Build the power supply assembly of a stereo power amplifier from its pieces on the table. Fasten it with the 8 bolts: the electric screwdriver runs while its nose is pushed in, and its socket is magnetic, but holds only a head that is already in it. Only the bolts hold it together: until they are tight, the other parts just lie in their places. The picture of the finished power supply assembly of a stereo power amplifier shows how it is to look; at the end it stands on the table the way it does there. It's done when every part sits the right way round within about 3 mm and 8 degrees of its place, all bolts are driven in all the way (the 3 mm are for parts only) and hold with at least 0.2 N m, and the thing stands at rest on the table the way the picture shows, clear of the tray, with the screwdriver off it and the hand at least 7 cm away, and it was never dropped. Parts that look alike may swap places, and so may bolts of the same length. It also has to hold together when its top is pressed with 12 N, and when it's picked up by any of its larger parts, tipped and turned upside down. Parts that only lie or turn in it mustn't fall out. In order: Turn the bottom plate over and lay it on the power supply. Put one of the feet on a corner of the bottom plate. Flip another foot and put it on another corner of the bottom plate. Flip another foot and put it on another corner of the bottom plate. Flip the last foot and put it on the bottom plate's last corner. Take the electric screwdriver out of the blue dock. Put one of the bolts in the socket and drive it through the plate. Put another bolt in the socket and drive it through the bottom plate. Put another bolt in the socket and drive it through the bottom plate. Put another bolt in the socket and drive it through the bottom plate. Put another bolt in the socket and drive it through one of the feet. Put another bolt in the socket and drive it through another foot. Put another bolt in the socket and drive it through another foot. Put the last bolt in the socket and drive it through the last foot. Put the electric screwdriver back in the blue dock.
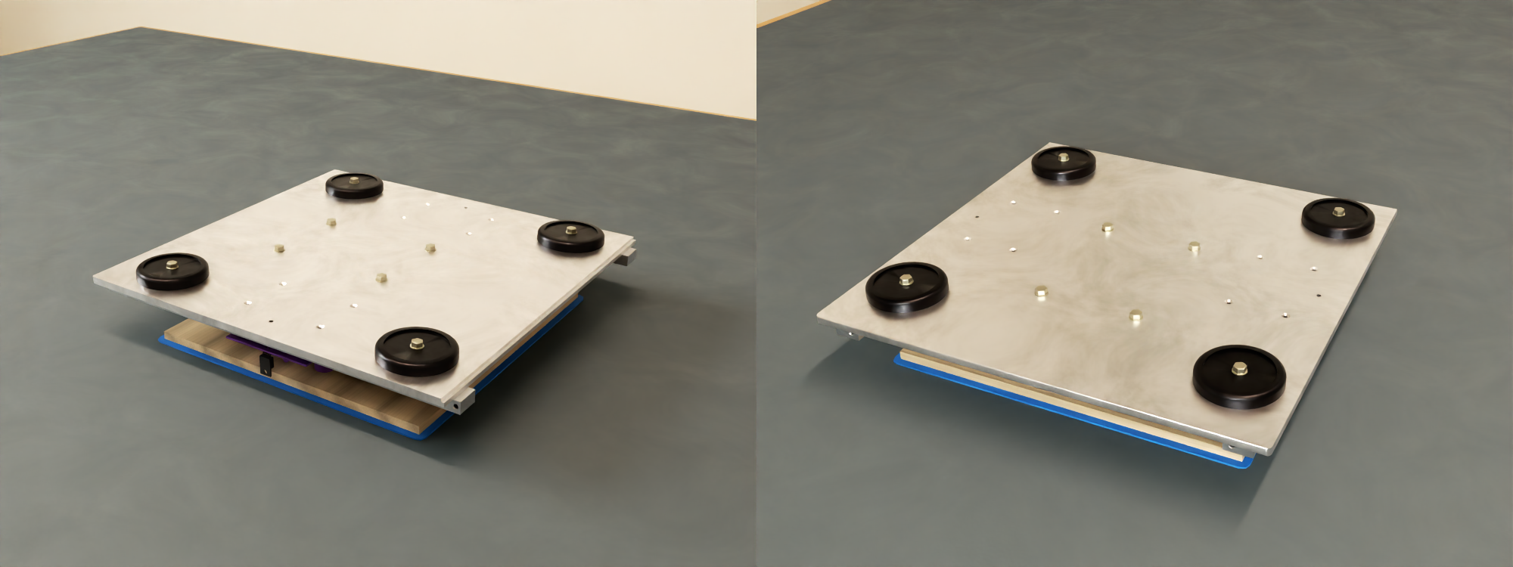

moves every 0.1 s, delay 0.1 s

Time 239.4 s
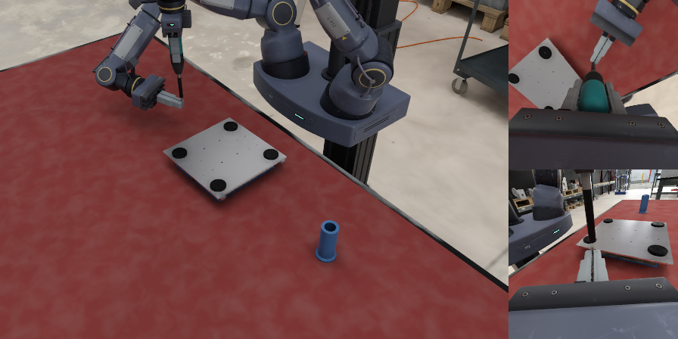C542 R447695540592516464464500407002e439635601 L447658540500600500495500600035e526597531

L501502500
hold
L501500500500498500500
L501499500500495500500
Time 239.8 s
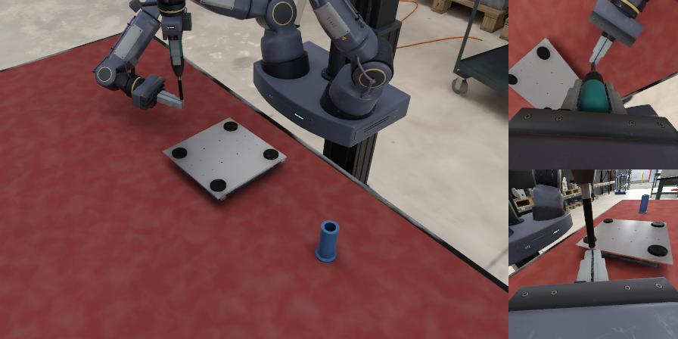C542 R447695540592516464464500407002e439635601 L447660540500600500495500600035e526597531

L501498500500492500500
L502498500500491500500
L502498501500491500500
L502498501501491500500
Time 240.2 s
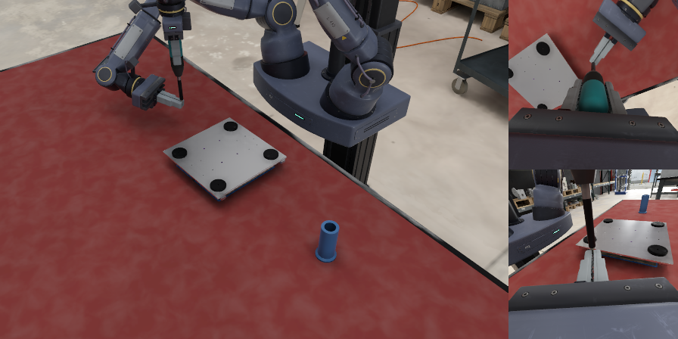C542 R447695540592516464464500407002e439635601 L447660540500600500485500599035e525597532

L501498501501486500500
L501498500500475500500
L501498500499467500500
L502499500500463500500
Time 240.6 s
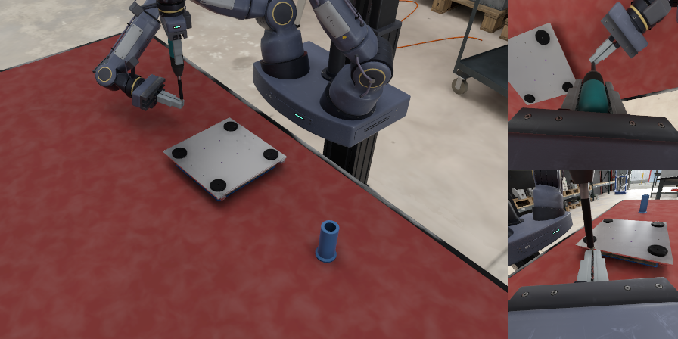C542 R447695540592516464464500407002e439635601 L447659540500600500461500592035e525597533

L502499501500463501500
L502499500500464501500
L501499500
L501499500500512500500
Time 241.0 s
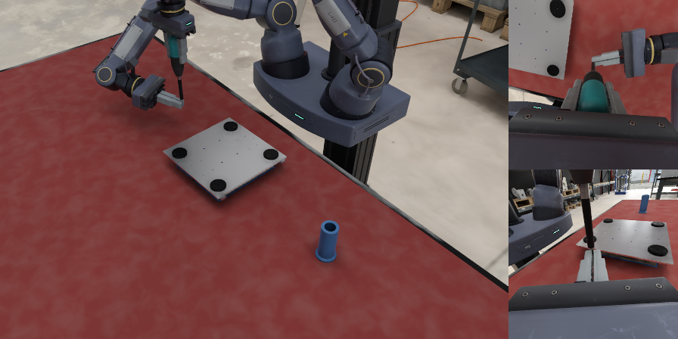C542 R447695540592516464464500407002e439635601 L447660540500600500418500557035e526596536

L501499500500536500500
L502499499500545500500
L502499499500546500500
L502499499500546500500
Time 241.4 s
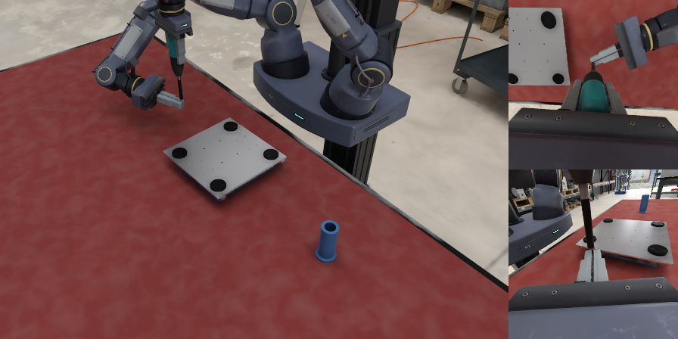C542 R447695540592516464464500407002e439635601 L447660540500600500446500584035e526597534

L501499500500546500500
L501500500500546500500
L501500499500537500500
L502500499500519501500
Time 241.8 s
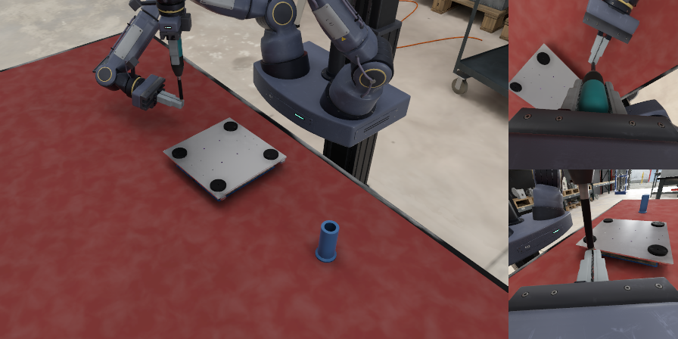C542 R447695540592516464464500407002e439635601 L447660540500600500514500599035e525598530

L502501500
hold
hold
hold
hold
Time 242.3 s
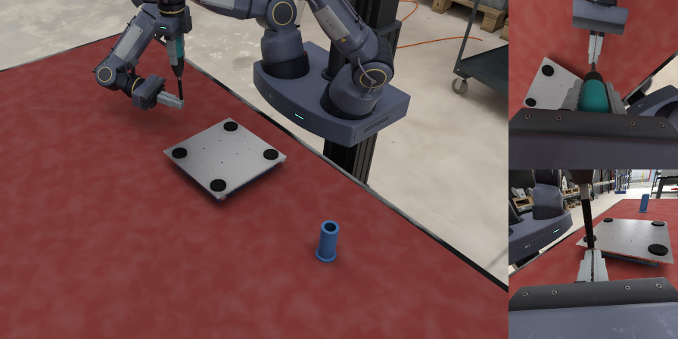C542 R447695540592516464464500407002e439635601 L447660540500600500531500595035e525598529

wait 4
L502499500
L502497500
L501495500
L499493500
L498492501
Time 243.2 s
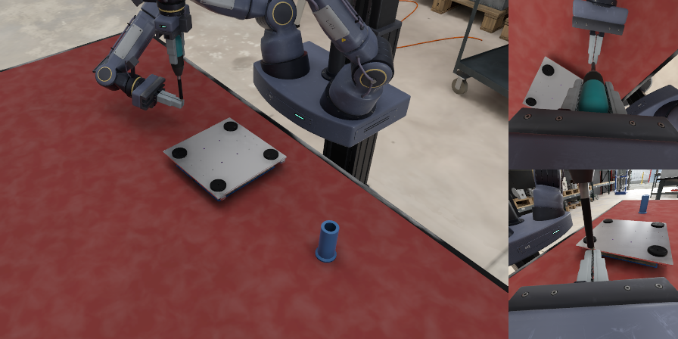C542 R447694540592516464464500407002e439635601 L447659540500600500530500595035e525598529

L498492502
L499493501
L501496500
hold
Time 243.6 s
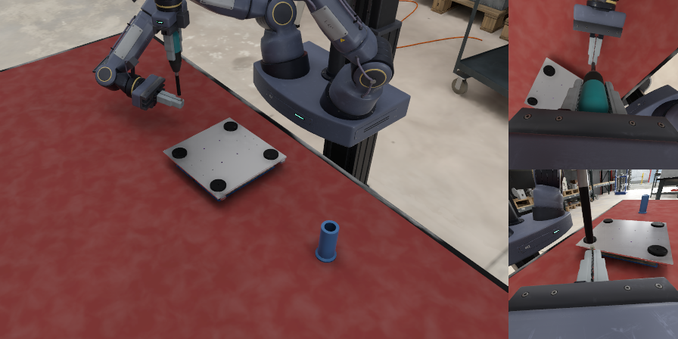C542 R447695540592516464464500407002e439635601 L446656541500600500530500595035e524599530

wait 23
L503500499
L504502498
L505503497
L505504498
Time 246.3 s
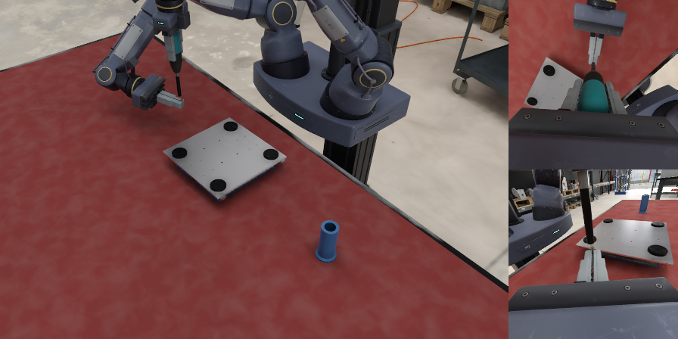C542 R447695540592516464464500407002e439635601 L446657540499600500530500595035e525598529

L503503499
L501501499
L501500499
L502500500
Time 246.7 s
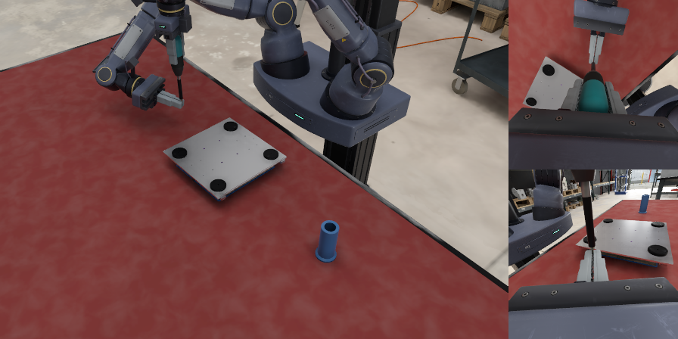C542 R447695540592516464464500407002e439635601 L447659540500600500530500595035e525598529

L502500500500503499500
L502499500500507499500
L501499500500509500500
L501498501500509502500
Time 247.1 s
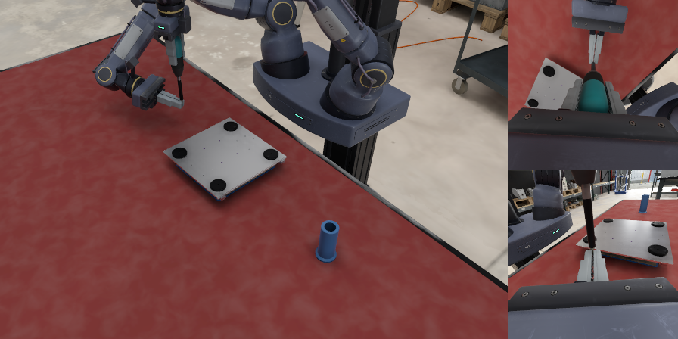C542 R447695540592516464464500407002e439635601 L447660540501600500535499594035e525599529

L501499501499509501500
L501499500499511500500
L501499500500520500500
L501498499501530501500
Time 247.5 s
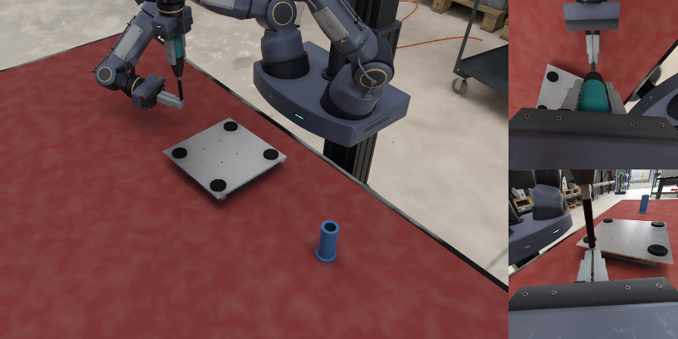C542 R447695540592516464464500407002e439635601 L447660540501600499548500587035e524599528

L501498499500536501500
L501499499500536501500
L500499500500536500500
L500499500500533500500
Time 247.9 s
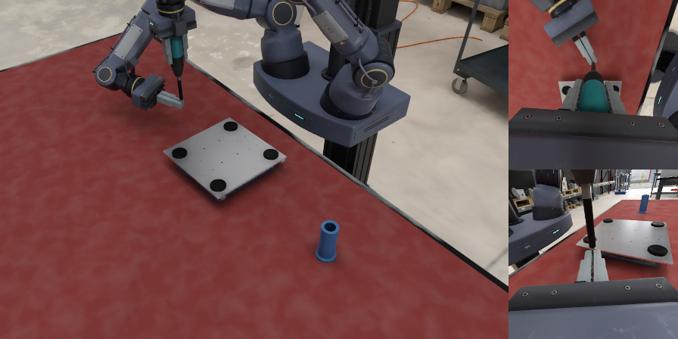C542 R447695540592516464464500407002e439635601 L447660540500600500584500554035e524600525

L501499500500505501500
L501498500500473501500
R502498500 L501498501500457501500
L501499501500453501500
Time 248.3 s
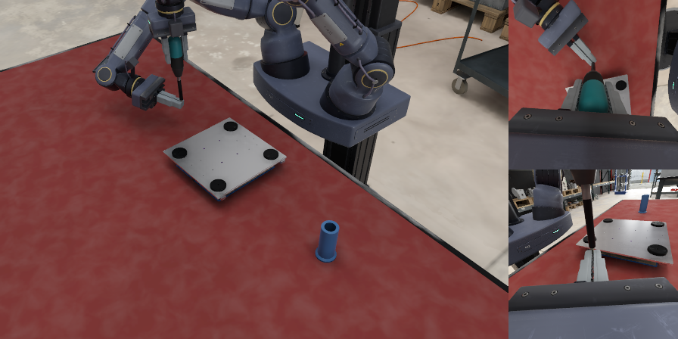C542 R447695540592516464464500407002e439635601 L447660540501600500589499546035e524600525

L502499501500454501500
L502499500500455501500
L501499500500455501500
L501499501500457501500
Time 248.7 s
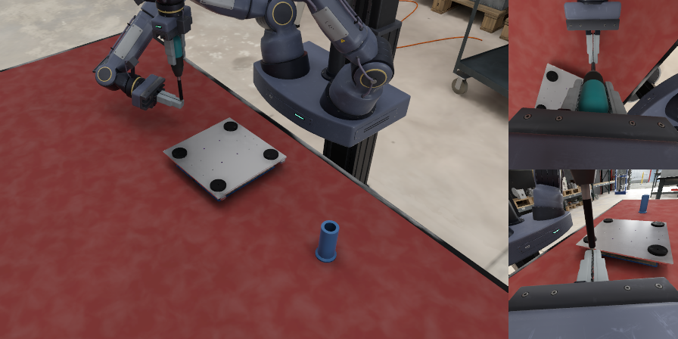C542 R447695540592516464464500407002e439635601 L447660540501600500537500593035e525599529

L501500500500471501500
L501501500500490501500
hold
hold
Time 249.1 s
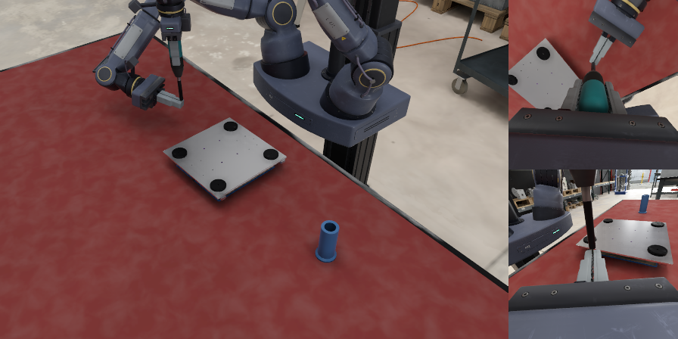C542 R447695540592516464464500407002e439635601 L447660540501600500495500600035e525598531

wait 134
R502499500500500500514
R502499500500500500510
hold
hold
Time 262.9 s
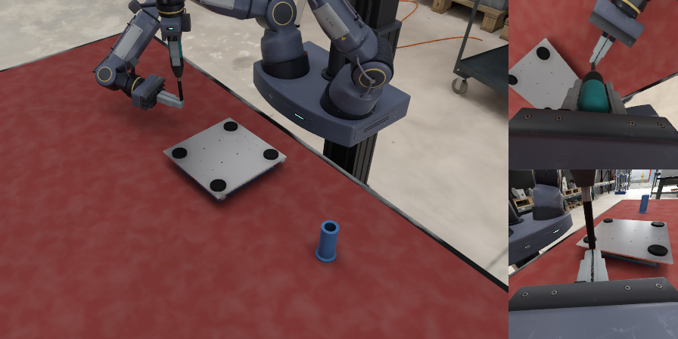C542 R447695540592516464464500407003e439635601 L447660540501600500496500600035e525598531

hold
R497499502 L502497500
R491499504 L502496499
R489500505504501501500 L502495499
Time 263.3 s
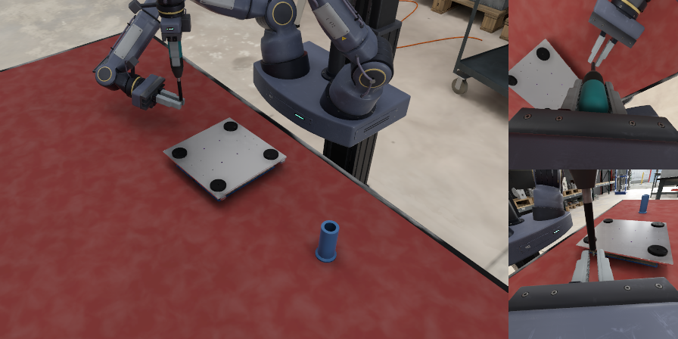C542 R447694540592516464464500407012e439635601 L447660540500600500496500600035e525598531

R492501504509502502500 L502494499
R493501505513503504500 L502493500
R492502508516503505500 L503493500
R490502511517504505500 L504494498
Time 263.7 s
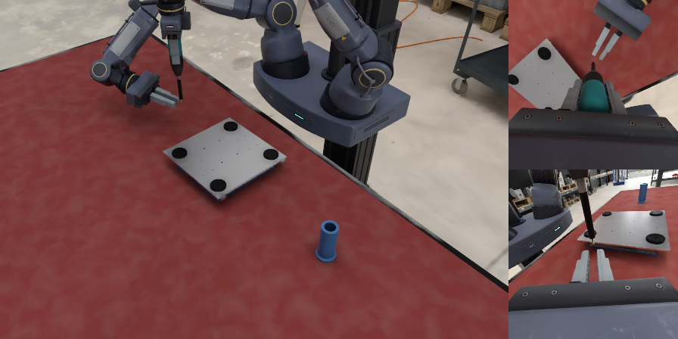C542 R442695542591523464461510408012e439634601 L447658540500600500496500600035e525598531

R488502513517505505500 L506495496
R487502516517505504500 L508496494
R486501518517506505500 L509497492
R484501520517507505500 L510498491
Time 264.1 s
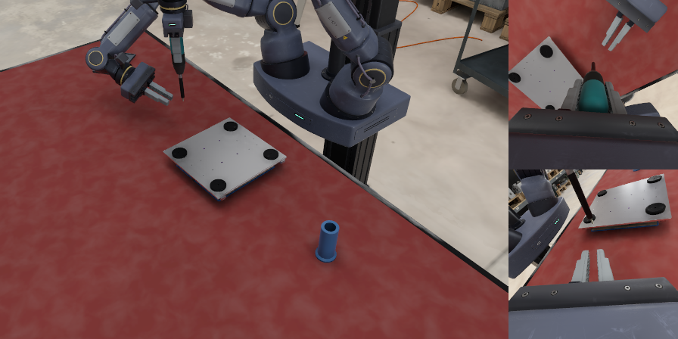C542 R436696548586538466454530416012e441629602 L449657538500600500496500600035e527596530

R484501520517507505500 L511498490
R483502521516507505500 L512499490
R483502523516508506500 L512500490
R482502526516509506500 L513500490
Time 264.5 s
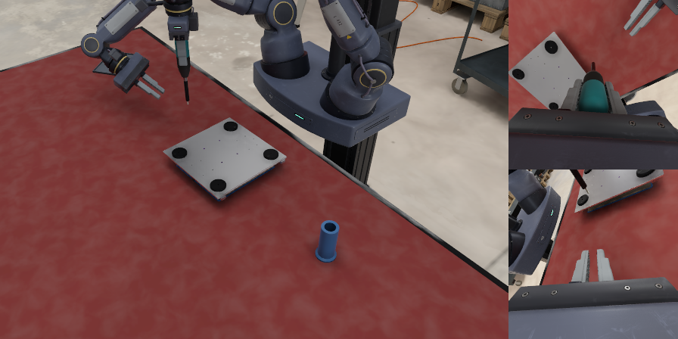C542 R429697557579552469443546432012e443624603 L453657534500600500496500600035e531594528

R481502528515509505500 L513499490
R480502528514509505500 L512500490
R480502529515510506503 L512501490
R480501530515510507500 L513502490
